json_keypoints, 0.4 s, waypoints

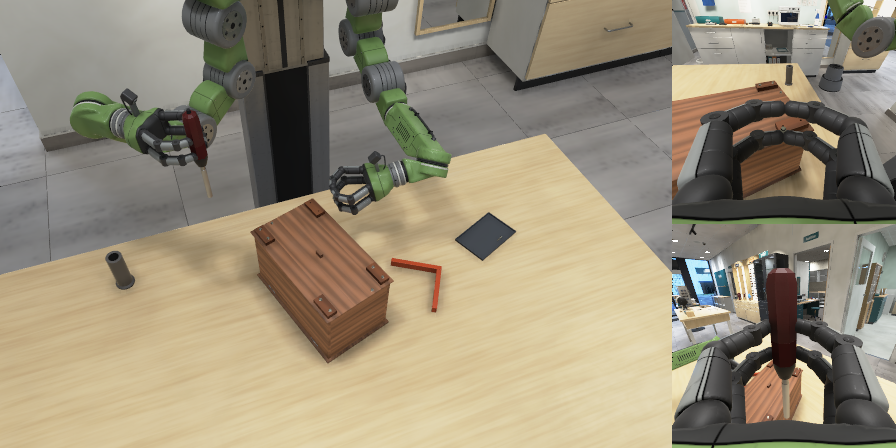R 477 -328 1257, 71 70 8, 71 -71 -2, 20, tips 19 -19 145, 18 17 145, -18 18 146, -18 -18 145. L 465 -49 999, -13 -96 -23, -99 13 0, 0, tips 18 7 130, 18 -6 129, -18 -7 130, -18 7 130. Base. Camera 1341 -361 1988, -61 23 -76, 34 94 0
{"right": {"points": [392.3, -412.6, 1247.7, 462.9, -314.0, 1257.7, 491.0, -342.2, 1257.1], "thumb": [18.6, -18.5, 145.0], "index": [18.4, 17.3, 145.4], "middle": [-18.4, 17.6, 145.5], "ring": [-18.4, -18.2, 145.1]}, "left": {"points": [480.5, 66.5, 1026.4, 454.9, -47.9, 999.0, 474.7, -50.6, 998.9], "thumb": [18.4, 7.1, 130.0], "index": [18.4, -6.2, 129.4], "middle": [-18.4, -6.8, 129.6], "ring": [-18.4, 6.5, 129.7]}, "base": [0.0, 0.0, 0.000]}

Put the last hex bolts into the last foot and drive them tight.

{"right": {"points": [392.6, -412.5, 1248.1, 468.6, -319.4, 1258.0, 485.9, -336.7, 1257.7], "thumb": [17.8, 3.8, 134.7], "index": [19.4, -17.2, 125.7], "middle": [-18.4, -16.4, 126.6], "ring": [-17.4, 15.9, 127.1]}, "left": {"points": [480.5, 31.0, 1004.0, 449.3, -85.0, 995.6, 469.0, -88.6, 995.6], "thumb": [18.4, 6.3, 129.4], "index": [18.4, -5.0, 128.6], "middle": [-18.4, -5.0, 128.7], "ring": [-18.4, 4.9, 128.9]}, "base": [0.1, 0.0, 0.000]}
